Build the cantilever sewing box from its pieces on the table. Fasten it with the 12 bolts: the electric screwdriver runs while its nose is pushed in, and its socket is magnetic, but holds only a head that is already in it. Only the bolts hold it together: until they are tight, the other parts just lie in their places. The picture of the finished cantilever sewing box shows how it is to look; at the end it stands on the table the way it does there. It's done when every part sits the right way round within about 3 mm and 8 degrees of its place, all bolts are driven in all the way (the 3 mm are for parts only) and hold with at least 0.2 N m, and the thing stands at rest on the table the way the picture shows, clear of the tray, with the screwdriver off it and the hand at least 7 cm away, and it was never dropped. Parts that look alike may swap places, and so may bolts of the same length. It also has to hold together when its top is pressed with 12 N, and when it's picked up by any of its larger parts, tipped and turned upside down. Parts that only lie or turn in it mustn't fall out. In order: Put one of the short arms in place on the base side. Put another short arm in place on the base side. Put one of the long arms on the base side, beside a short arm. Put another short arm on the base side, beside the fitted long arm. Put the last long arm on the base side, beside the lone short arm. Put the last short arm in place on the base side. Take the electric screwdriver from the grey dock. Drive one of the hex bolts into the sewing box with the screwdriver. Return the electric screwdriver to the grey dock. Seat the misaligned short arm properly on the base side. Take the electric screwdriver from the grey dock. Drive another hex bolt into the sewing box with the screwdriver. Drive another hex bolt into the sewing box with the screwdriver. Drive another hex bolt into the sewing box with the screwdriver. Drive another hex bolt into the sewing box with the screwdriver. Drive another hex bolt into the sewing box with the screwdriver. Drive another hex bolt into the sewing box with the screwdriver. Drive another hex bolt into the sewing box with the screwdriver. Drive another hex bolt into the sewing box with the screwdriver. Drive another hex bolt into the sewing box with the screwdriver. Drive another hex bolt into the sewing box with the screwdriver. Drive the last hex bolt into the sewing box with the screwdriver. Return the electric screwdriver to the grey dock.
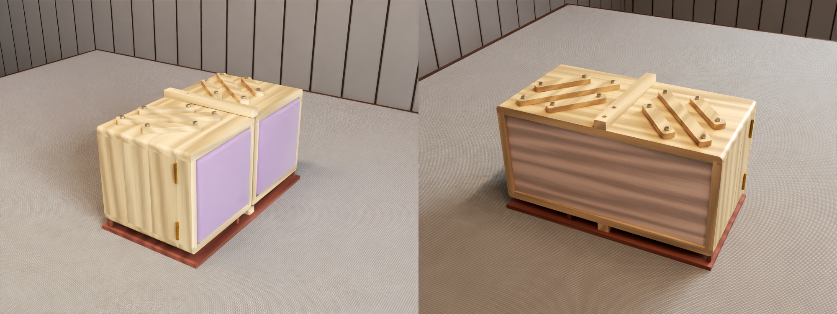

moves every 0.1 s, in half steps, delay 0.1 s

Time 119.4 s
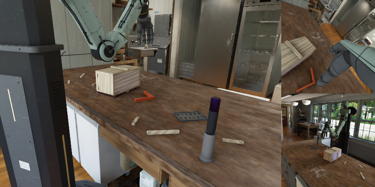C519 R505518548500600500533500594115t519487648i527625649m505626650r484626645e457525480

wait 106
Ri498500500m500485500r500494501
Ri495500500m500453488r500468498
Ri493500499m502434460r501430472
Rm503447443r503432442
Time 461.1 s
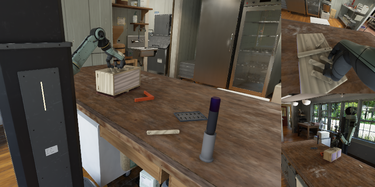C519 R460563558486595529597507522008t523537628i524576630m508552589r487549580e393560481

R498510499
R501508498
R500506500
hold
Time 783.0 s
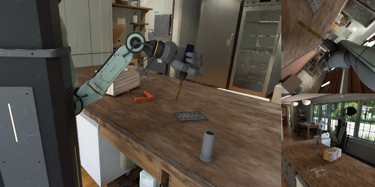C519 R559531410575514436561522576000t544576623i527549578m507548578r487545572e435570423

R537512407506510490500r498508494
R535512406505510489500
R535514406506512487500
R533514410506514487500r499508493
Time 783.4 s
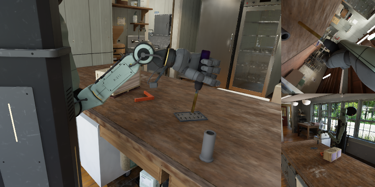C519 R567534389572511431568513572000t544576623i527549578m507548578r486545572e438569419

R526512429504512490500m499507491
R516510456501506494500
R508506479502504497500
R503500495
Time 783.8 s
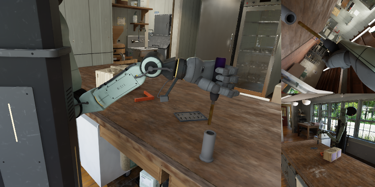C519 R572537373567507426574506567000t544576623i527549578m507548578r486545572e441569416

Ri500507493r500507493
Rm500507492
hold
hold
Ri501507492m501507491
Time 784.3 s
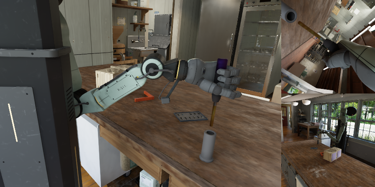C519 R573537372566507425575505566000t544576623i527549579m507548578r487545572e441568416

hold
Rr499507492
hold
hold
hold
Ri501507492
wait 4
Rm500507492
hold
hold
hold
Rr500508493
hold
hold
R500500500
R497514501
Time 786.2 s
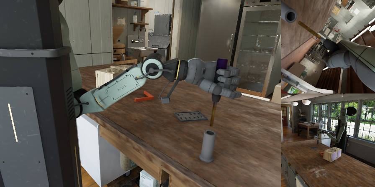C519 R573537372566507425575505566000t544576623i527549578m507548578r487545572e441568416

R497532501i502507492
R498546503m499507491
R498554503r499508493
R499558502i501507492
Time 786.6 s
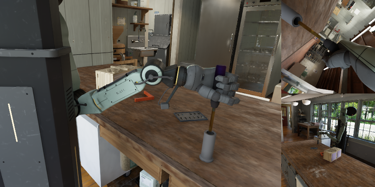C519 R572543372566507425575505566000t544576623i528549578m507548578r487545572e438569417

R498562499
R498558499
R497550498
R498538499
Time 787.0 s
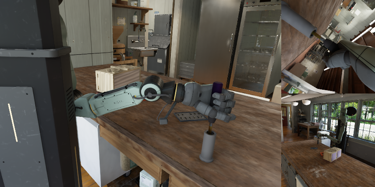C519 R572556372566506425575505566000t544576623i527549578m507548578r487545572e433570418

R500522500i500507492m500507492
R499508502
hold
hold
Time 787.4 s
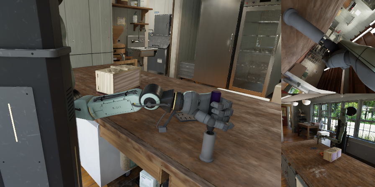C519 R572562372566507425575505566000t544576623i527549578m507548578r487545572e432570418

Rm501507491r499507493
hold
Ri501507492
R500500500
hold
R498502499
R498506499
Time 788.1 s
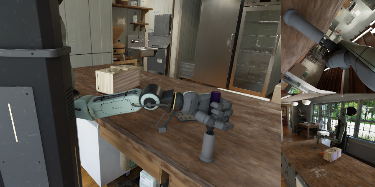C519 R572563372566507425575505566000t544576623i527549578m507548578r487545572e432570418

R500510500m500507492
R500510500
R500510500
R500508500
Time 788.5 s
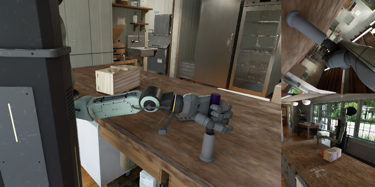C519 R572565372566507425575505566000t544576623i527549578m507548578r487545572e432570418

R498506499
R497508501
R499508502
R499508502
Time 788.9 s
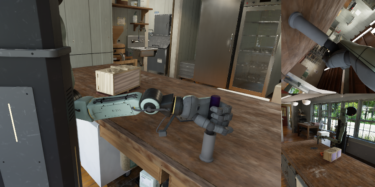C519 R572566372566506425575505566000t544576623i527549578m507548578r487545572e431570419

hold
Rm499507492
hold
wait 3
R496502502500498500500t499502499i501500500m501500499r500500499
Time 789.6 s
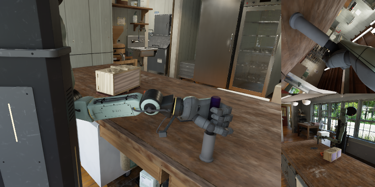C519 R572567372566507425575505566000t544576623i527549578m506548578r487545572e431570418

Rt498494506i500495516m501498504r500500501
Rt497476520i500503548m500503532r500496515
Rt491442527i501539569m499528558r498517554
Rt478429517i503573556m498563561r496559570
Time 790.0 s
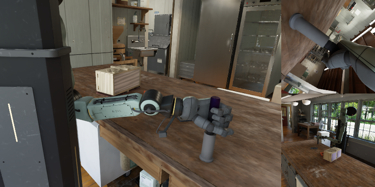C519 R572567372566507425575504566000t544565633i527544595m507545588r487542577e431570419

Rt481447506i500566525m499572538r497578553
Rt486466496i500541499m499542512
Rt493484496m500519500r501525500
Rm500510499r500514498
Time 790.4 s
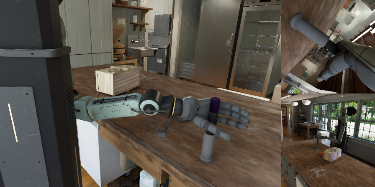C519 R572567372566507425575505566102t524496650i528617651m505616651r483613648e431570419

Rr500509498
Ri500502500
R493498507
R481496519
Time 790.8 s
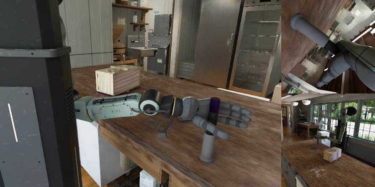C519 R572567372566507425574505567115t520487647i528625649m505626650r484626646e431570419

R464490539
R451482556
R440480569
R437480571
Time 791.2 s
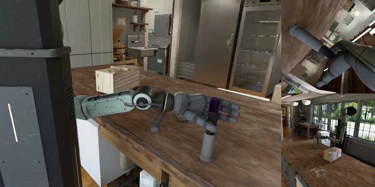C519 R565565380566507426574505567115t520487647i528626649m505626650r484626645e423571421

R444484564
R455488550
R473494528
R492498509
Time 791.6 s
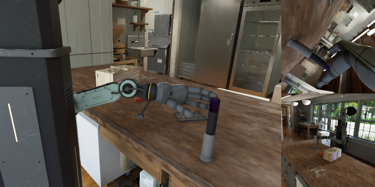C519 R552561394566507425574505567115t520487647i528626649m505626650r484626645e409571423

hold
R502500501
hold
hold
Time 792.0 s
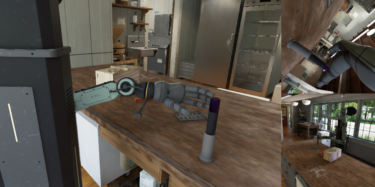C519 R551561396566507425574505567115t520487647i528626649m505626650r484626645e408571423

hold
Ri499500500
Ri498500500m500485500r500494501
Ri495500500m500453488r500468498
Ri494499500m501433460r501430472
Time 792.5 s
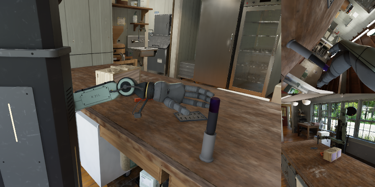C519 R551561396566507426574505567115t520487647i526626649m505616650r484622646e408571423

Ri495500499m502447443r503432442
Ri497500500m502476455r507463443
hold
Rm501499494r499498491
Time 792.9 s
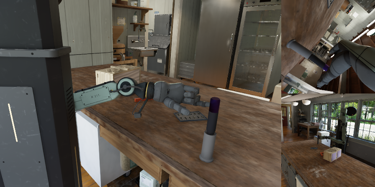C519 R551561396566507426574505567083t520487647i520624649m507553593r487549588e408571423

Rr500499494
hold
Rt500502501i500493502
Rt500506502i500490502
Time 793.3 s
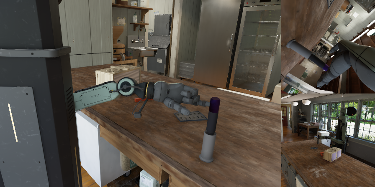C519 R551561396566507426574505567083t520487647i520625648m508552590r487548580e408571423

Rt500509501i500488501
Rt500511501i500489500
Rt499510500i499490500
Rt499510500i499490499
